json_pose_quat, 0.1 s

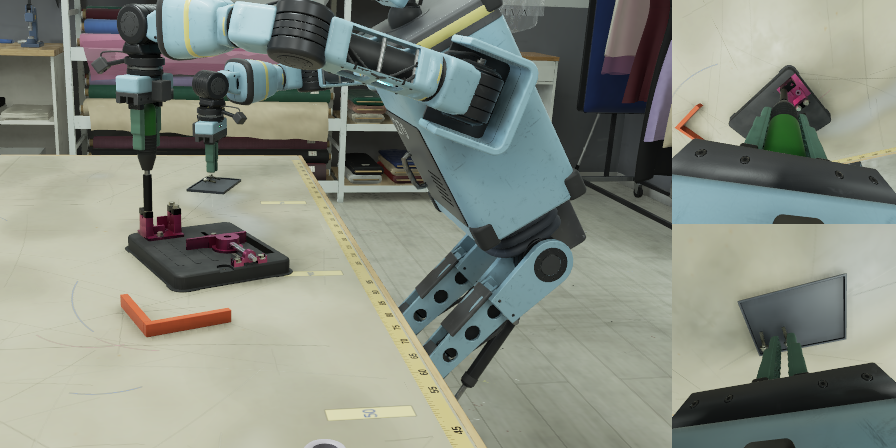R 508 -408 45, -1 0 -100, 35 94 0, 11. L 642 140 212, 1 0 -100, -54 -84 -1, 36. Base. Camera 567 1636 488, -18 -94 -28, -98 18 4
{"right": {"position": [0.508, -0.408, 0.045], "rotation": [0.007, -0.180, -0.984, 0.001], "gripper": 0.011}, "left": {"position": [0.642, 0.140, 0.212], "rotation": [0.003, -0.960, 0.279, -0.003], "gripper": 0.036}, "base": [0.000, 0.000, 0.000]}

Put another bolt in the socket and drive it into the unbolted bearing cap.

{"right": {"position": [0.509, -0.408, 0.045]}, "left": {"position": [0.643, 0.140, 0.203], "rotation": [0.001, -0.960, 0.280, -0.001], "gripper": 0.000}}
